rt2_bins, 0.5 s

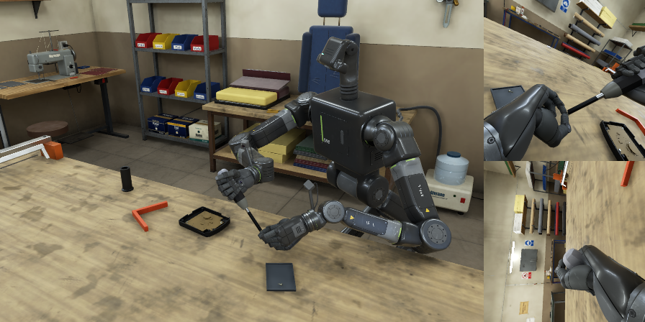R 629 153 241, 50 77 38, 84 -35 -41, 0, tips 35 65 101, 20 37 69, 5 35 69, -9 31 66, -21 29 65. L 542 198 64, 54 -72 -43, -81 -58 -5, 0, tips 18 -39 106, 19 -51 108, 6 -45 63, -10 -43 56, -22 -42 51. Base. Camera 1067 1079 734, -43 -81 -39, -88 47 -2

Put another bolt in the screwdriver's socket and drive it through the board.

0 128 128 128 128 128 128 255 128 128 128 128 128 128 128 128 128 128 128 128 128 128 128 127 127 128 105 157 81 255 128 128 128 128 128 128 128 128 128 128 128 128 128 128 128 128 128 128
